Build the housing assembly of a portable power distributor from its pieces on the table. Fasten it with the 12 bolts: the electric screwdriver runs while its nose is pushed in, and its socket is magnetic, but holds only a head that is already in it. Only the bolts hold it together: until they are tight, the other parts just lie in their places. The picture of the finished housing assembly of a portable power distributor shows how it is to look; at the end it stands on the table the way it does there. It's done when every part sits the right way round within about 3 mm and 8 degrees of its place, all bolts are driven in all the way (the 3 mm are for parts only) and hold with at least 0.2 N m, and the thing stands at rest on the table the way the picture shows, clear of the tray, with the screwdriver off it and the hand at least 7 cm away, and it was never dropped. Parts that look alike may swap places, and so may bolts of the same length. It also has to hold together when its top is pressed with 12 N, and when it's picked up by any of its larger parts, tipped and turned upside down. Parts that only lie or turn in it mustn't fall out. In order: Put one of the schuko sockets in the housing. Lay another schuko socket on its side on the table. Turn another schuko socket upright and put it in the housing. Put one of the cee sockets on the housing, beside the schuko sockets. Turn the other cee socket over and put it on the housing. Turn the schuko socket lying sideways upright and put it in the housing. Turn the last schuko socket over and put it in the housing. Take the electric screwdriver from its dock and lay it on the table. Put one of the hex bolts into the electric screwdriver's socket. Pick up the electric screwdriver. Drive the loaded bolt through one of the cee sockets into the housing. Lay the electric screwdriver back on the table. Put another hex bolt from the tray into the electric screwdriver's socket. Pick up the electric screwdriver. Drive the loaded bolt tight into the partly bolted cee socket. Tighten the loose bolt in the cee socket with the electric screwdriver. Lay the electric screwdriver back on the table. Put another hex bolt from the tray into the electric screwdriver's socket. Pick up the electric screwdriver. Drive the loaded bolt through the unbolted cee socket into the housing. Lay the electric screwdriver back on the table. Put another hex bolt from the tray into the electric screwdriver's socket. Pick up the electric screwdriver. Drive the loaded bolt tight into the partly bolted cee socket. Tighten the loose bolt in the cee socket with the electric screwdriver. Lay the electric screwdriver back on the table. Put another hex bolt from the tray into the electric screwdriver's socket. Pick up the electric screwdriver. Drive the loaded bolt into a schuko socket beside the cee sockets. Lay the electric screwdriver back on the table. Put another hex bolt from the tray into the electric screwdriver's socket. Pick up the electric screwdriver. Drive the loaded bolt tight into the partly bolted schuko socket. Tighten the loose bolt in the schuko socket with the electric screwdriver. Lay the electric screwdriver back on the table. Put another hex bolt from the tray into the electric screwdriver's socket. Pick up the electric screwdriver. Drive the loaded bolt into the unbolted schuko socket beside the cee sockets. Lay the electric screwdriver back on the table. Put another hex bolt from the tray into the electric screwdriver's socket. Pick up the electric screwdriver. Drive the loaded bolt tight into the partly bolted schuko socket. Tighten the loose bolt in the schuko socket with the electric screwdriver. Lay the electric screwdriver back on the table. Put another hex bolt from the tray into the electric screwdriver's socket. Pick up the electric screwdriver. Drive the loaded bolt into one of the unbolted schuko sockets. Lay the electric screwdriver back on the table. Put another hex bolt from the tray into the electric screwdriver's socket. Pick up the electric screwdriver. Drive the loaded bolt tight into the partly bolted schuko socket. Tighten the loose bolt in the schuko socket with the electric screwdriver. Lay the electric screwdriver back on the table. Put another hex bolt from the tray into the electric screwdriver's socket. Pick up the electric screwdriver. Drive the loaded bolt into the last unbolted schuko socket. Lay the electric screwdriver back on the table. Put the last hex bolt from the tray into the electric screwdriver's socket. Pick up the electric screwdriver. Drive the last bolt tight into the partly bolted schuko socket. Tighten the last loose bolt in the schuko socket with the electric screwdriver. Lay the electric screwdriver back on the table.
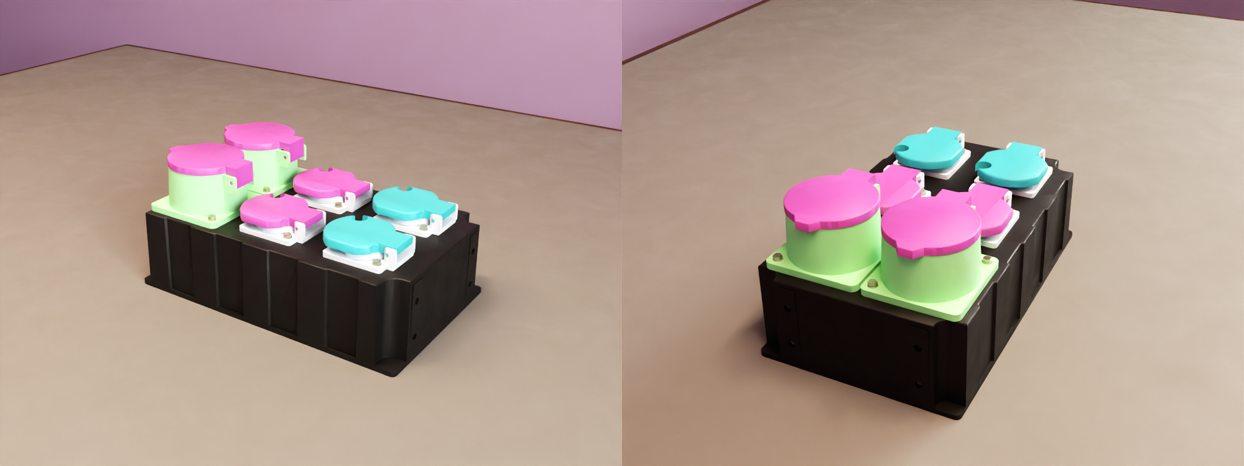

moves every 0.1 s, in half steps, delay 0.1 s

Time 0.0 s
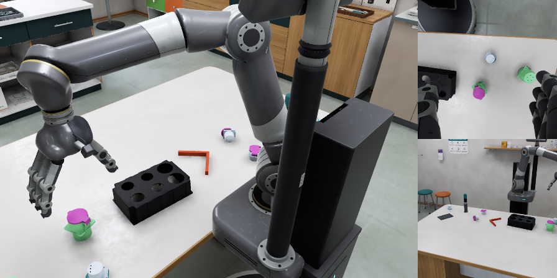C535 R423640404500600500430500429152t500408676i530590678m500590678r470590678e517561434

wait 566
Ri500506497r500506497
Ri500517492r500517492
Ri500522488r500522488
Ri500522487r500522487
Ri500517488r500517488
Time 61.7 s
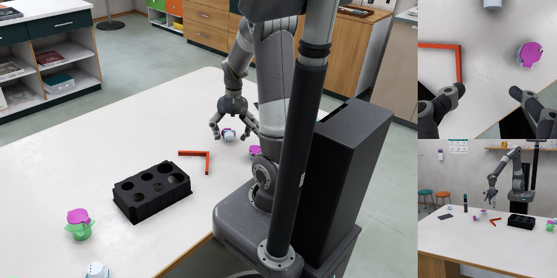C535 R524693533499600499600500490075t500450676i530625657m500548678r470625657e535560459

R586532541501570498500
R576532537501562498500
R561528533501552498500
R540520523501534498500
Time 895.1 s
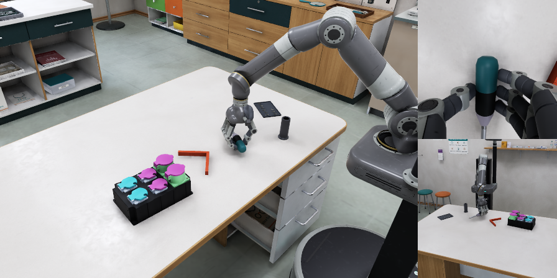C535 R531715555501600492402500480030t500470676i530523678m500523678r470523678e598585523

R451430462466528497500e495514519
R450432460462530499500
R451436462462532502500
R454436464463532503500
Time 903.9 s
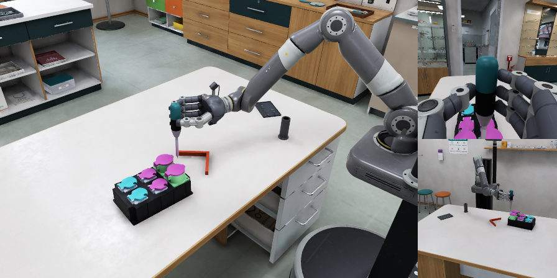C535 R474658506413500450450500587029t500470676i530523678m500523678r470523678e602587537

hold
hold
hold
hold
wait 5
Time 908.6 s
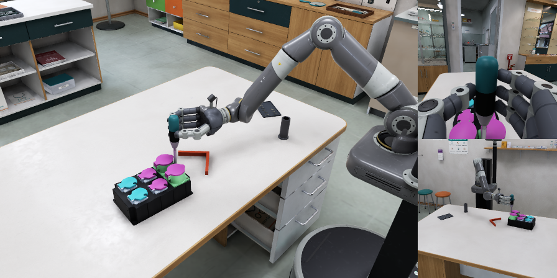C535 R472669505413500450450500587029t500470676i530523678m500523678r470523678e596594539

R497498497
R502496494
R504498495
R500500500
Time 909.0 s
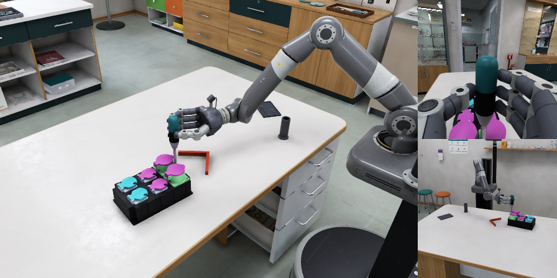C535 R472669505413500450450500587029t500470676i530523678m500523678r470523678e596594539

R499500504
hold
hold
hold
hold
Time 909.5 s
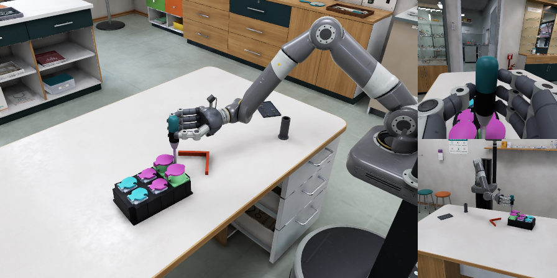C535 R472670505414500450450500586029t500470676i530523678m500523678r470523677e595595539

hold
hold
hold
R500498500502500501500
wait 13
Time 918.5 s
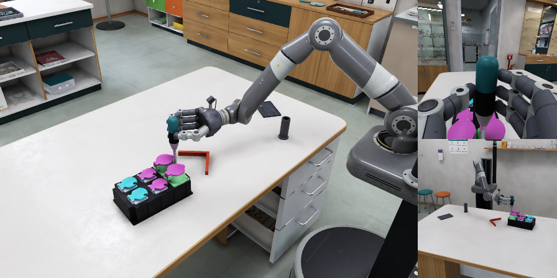C535 R471671505414500450450500586029t500470676i530523678m500523678r470523677e595596539

R507500501
R499500507
hold
R497502500r500489496
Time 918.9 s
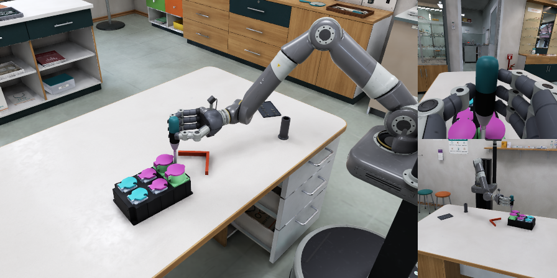C535 R472671506413499450450500587029t500470676i530524677m500523678r470523677e595595539

R501502496
hold
hold
R500502500
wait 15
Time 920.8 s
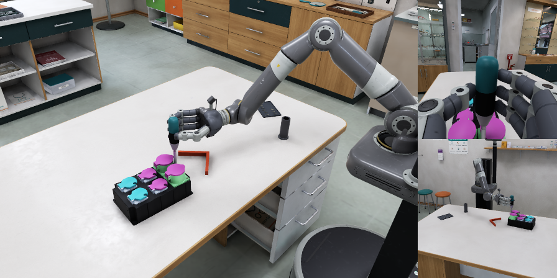C535 R472671505413499450450500587029t500470676i530523677m500523678r470523677e595595539

hold
hold
hold
hold
hold
Ri500489497
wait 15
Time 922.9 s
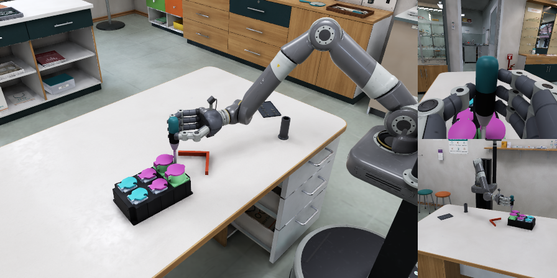C535 R472671505413499450450500587029t500470676i530524678m500523678r470523677e595595539

hold
hold
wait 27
Rr500489497
hold
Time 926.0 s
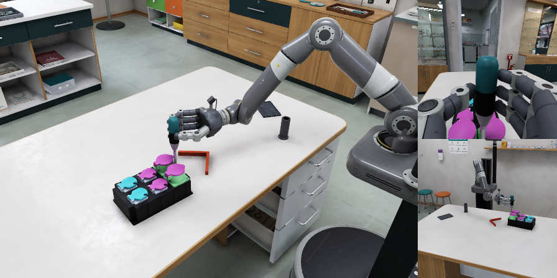C535 R472671505413499450450500587029t500470676i530524678m500523678r470523677e595595539

hold
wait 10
R502508501
R502514501
R502516501
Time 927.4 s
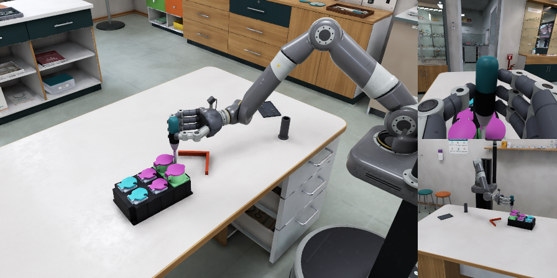C535 R472671505413499450450500587029t500470676i530524678m500523678r470523678e595596539

R502516501
hold
hold
R500514500
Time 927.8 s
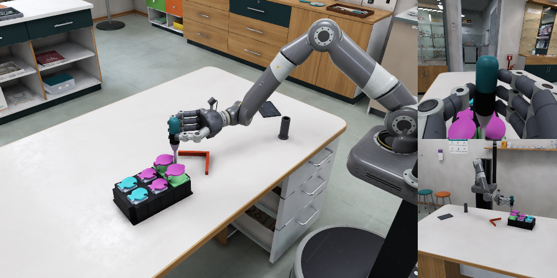C535 R472672505413499450450500587029t500470676i530524678m500523678r470523678e594597540

hold
R500514500
R500516500
hold
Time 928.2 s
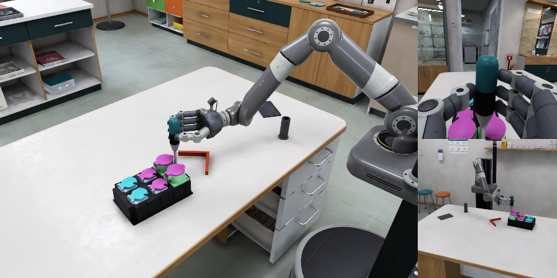C535 R472672505413499450450500587029t500470676i530524678m500523678r470523678e594597540

hold
hold
Ri500488496
R500516500
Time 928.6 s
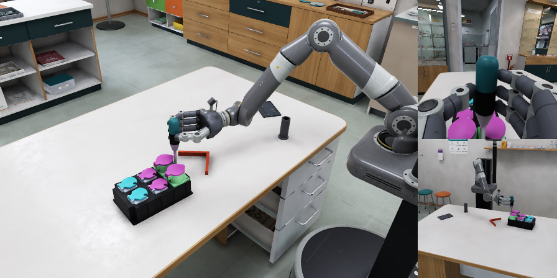C535 R472672505413499450450500587029t500470676i530524678m500523678r470523678e594597540

hold
hold
hold
hold
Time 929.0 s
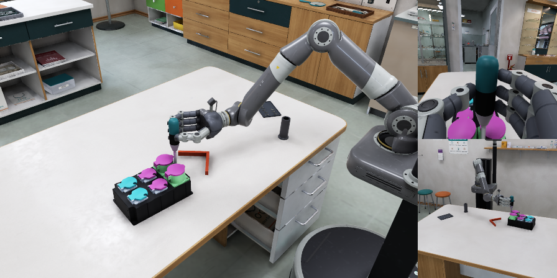C535 R472672505413499450450500587029t500470676i530524678m500523678r470523678e594597540

hold
hold
hold
R502512501
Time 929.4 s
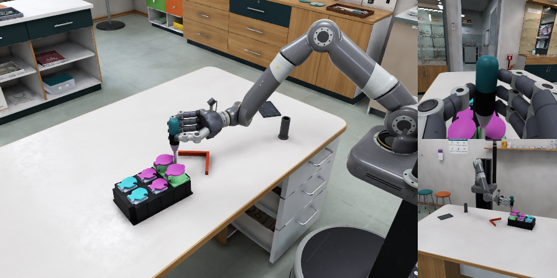C535 R472672505414499450450500587029t500470676i530524678m500523678r470523678e594597540

R502508501
R502504501
R502502501
R502488501
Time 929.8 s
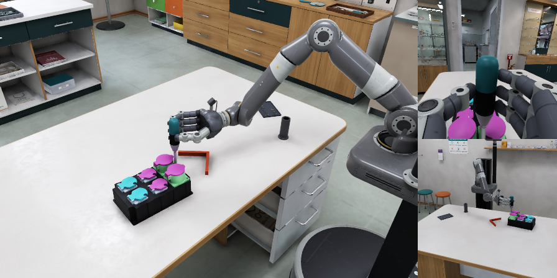C535 R472672505414499450450500586029t500470676i530523678m500523678r470523678e594596540

R500450500
R500430500
R501446498i500489497
hold
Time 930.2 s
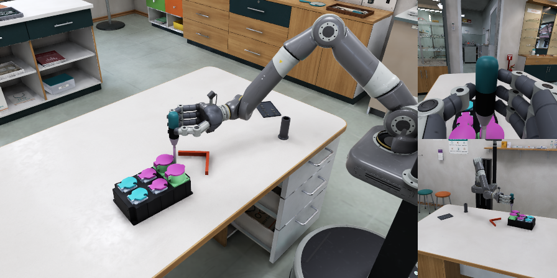C535 R472662505413499450450500587029t500470676i530523677m500523678r470523678e599590537

hold
hold
R503496500
hold
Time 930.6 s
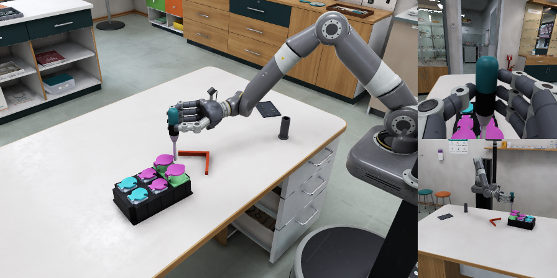C535 R472662505413500450450500587029t500470676i530523678m500523678r470523678e599590537

hold
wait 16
R500494500
R502486501
R506476505501496496500
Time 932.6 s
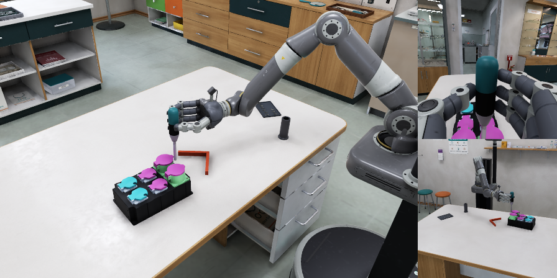C535 R472662505413500450450500587029t500470676i530523678m500523678r470523678e599590537

R514468514505490491500
R525466526512484486500r500488496
R539472541518476479500e536462485
R550486550524470471500e522468471
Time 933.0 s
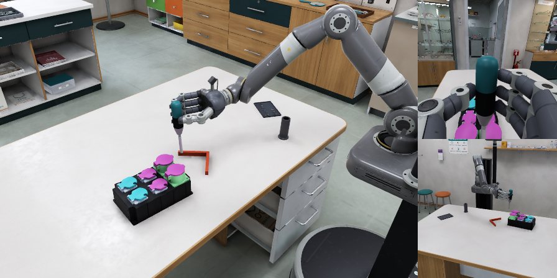C535 R478655510421513440440499580029t500470676i530523678m500523678r470523678e606582535

R551504551528466469500e501486467
R550522550530464470500e485504480
R551540551532464472500
R554552551533466473500
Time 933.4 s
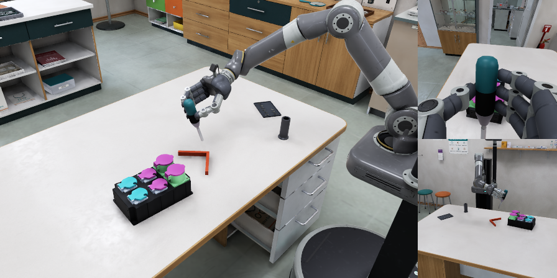C535 R489660521444543429421499562029t500470676i530523678m500523678r470523678e605581531

R551560548533468476500
R548564543532468480500
R550566540533468483500
R552564541534468484500
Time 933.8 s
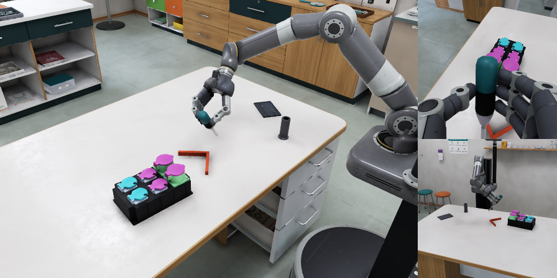C535 R499673530466565432410499544029t500470676i530523678m500523678r470523678e602585533

R551564542536468485500
R548564543536468488500
R546562541536468491500
R547560537538468492500
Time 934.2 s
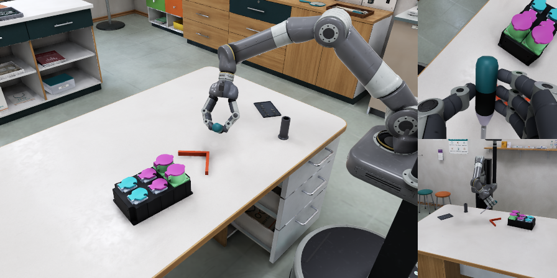C535 R511687539487583446402499522029t500470676i530523678m500523678r470523678e598588533

R544562534539468494500
R544564537538468495500
R550568540538468498500
R554568538537470502500
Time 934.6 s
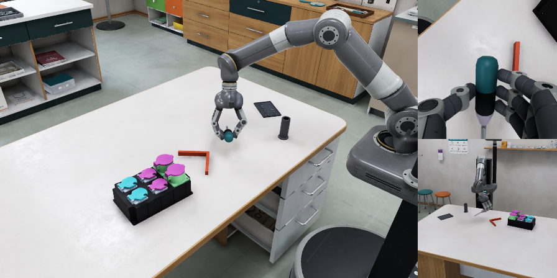C535 R522704549501596473400499495029t500470676i530523678m500523678r470523678e597587527

R551564532536472504500e502486463
R543558526531474503500
R533552520524480502500
R523542516516486503500
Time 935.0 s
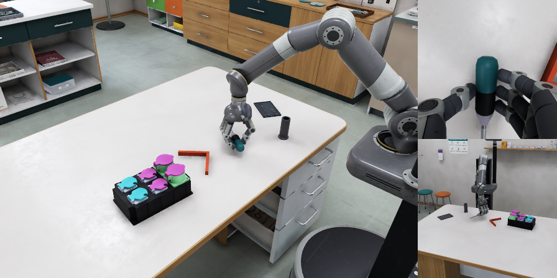C535 R531716555501600494402500478029t500470676i530523678m500523678r470523678e597585522

R515530510509492502500
R509520505
R504510501503500500500
R502502501503500500500
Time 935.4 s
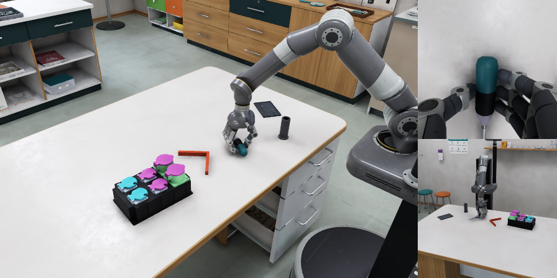C535 R533722557500600499404500474029t500470676i530523678m500523678r470523678e596586521

hold
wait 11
R500502503t500517495i500493498m500489497r500492498
Rt500504499i500498499m500497499r500498499
Rt500499500i500501500m500501500r500501500
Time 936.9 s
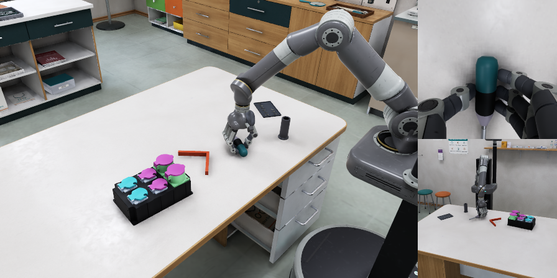C535 R533722558500600500404500473030t500470676i530523678m500523678r470523678e596586521

Rt500498500i500502500m500502500r500502500
Rt500497500i500504500m500503500r500504500
R502502501t500495500i500507500m500507500r500507500
Rt500490499i500512500m500512500r500512500
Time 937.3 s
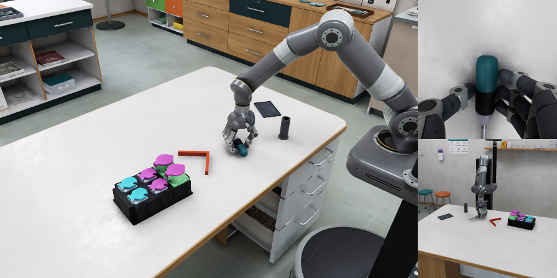C535 R534723558500600500404500474038t500466676i530528678m500527678r470528678e596586521

Rt500494499
Ri500506500
hold
R500492500
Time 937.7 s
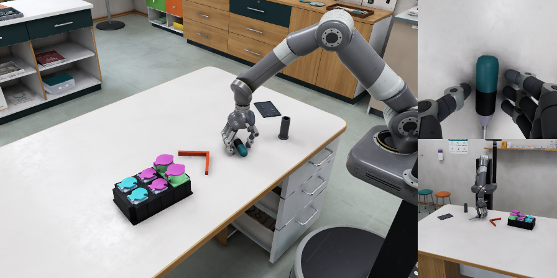C535 R534723558500600500404500474054t500460675i530537678m500537678r470537678e596586521

R500470500
R498448499
R500438500
R499446502
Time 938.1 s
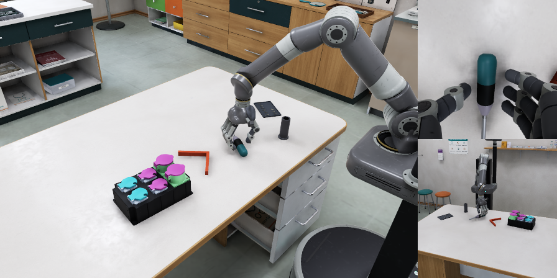C535 R534713558500600500404500474054t500460675i530537678m500537678r470538678e600582519

R499470502
hold
hold
hold
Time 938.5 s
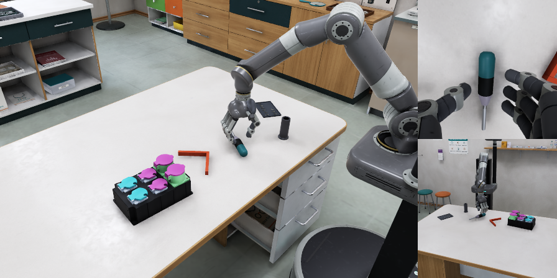C535 R533709558500600500404500473054t500460675i530537678m500537678r470538678e602580519

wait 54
Ri500501500
Rt500493503i500511502m500507502r500510502
Rt500479506i500531503m500523505r500534503
Rt500461504i500557496m500538503r500560495
Rt500458499i500569482m500538499r500570480
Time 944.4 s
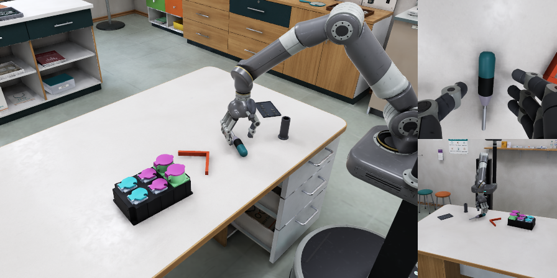C535 R533709558500600500404500474081t500448680i530558681m500552682r470559682e602581519

Rt500466495i500547483m500531495r500546482
Rr500528483
Ri500512491r500513490
Ri500510491
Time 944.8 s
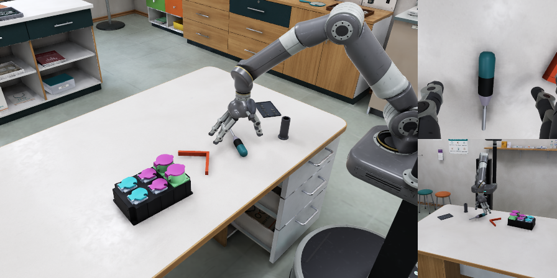C535 R533709558500600500404500474152t500410677i530615665m500589678r470620661e602581519

Ri500508493
hold
hold
hold
R503500503t500507500m500492500
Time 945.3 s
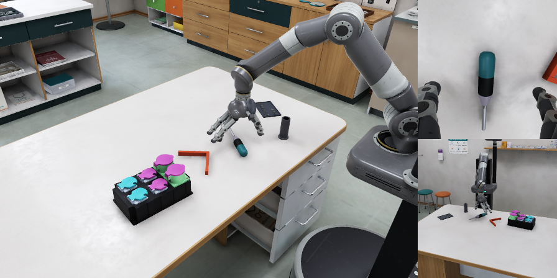C535 R533709558500600500404500474152t500407676i530624657m500590678r470625657e602581519

R507500511500504500500t500512500m500488500
R514502524500510500500t500511500m500488500
R522504542499514502500t500509499m500489499
R532504558499520502500t500507500m500489500
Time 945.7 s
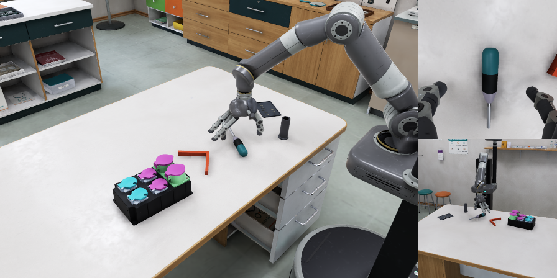C535 R535710562500600500402500478135t500419676i530624657m500577678r470625657e602581520

R539502572499524502500t500507500m500488500
R542504577499528502500t500507499m500488500e502506528
R544510581499530502500t500507499m500488500
R546512583499530502500t500508499m500488500
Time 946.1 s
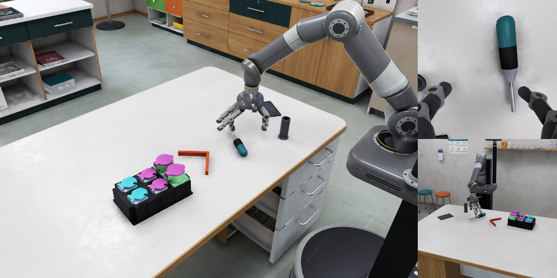C535 R545711580499600499400499500109t500428676i530624657m500560678r470625657e603581528

R548512582499530502500t500508500m500488500
R548510579499528502500t500509500m500488497
R549508578500528500500t500510500m500488492
R549508578500530500500t500510500m500487486
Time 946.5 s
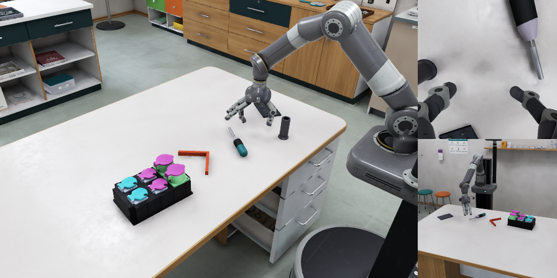C535 R556713598498600498403498523084t500438676i530624657m500545675r470625657e605584537

R547506578500530503500t500510500m500488485
R544504578500528503500t500510500m500489490
R547506578499528502500t500510497m500490496e500520537
R545508580500530500500t500512490m500489499
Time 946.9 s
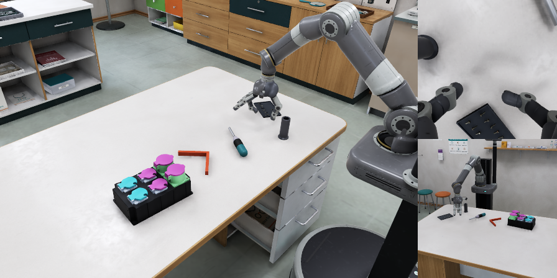C535 R564715613496600498409497542061t500447676i530624657m500531661r470625657e606586543

R546510583502530501500t500512486m500488500
R544510584500528503500t500512485m500488500
R546508583500528503500t500511490m500495500
R541510573502526501500t500508495m500495500
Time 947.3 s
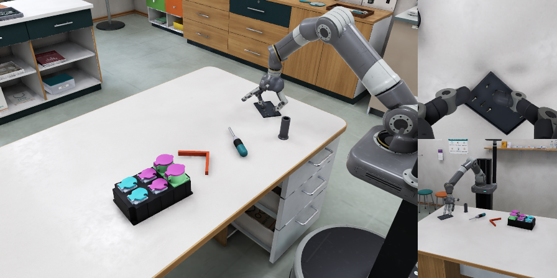C535 R574717631495600498421497561031t500464661i530624657m500518660r470625657e607593553

R534512559502522501500t500506499m500497500
R525514545502516501500t500505501
R516516531502512501500t500508501
R507514516502506501500t500514500
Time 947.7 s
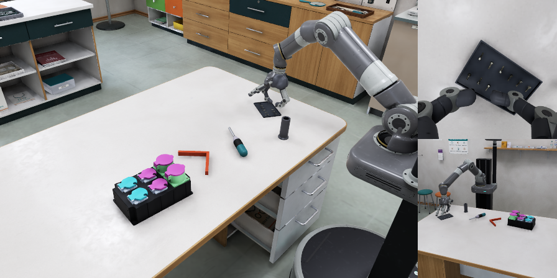C535 R581719643494600500431496572020t500471658i530624657m500514660r470625657e608599562

R503512505t500504498i500498502m500494497r500498502
R500508500t500507496i500494505m500486492r500493506
Rt500510493i500493506m500479487r500493506
Rt500511494i500492506m500484490r500492506
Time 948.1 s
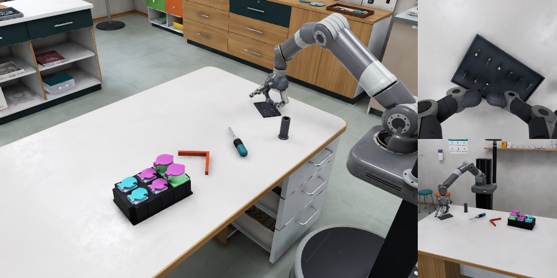C535 R582722645494600500432496573001t500481656i530621660m500505655r470621660e608601563

Rt500502502i500505496m500512506r500505496
Rt500501503m500512507r500507494
hold
hold
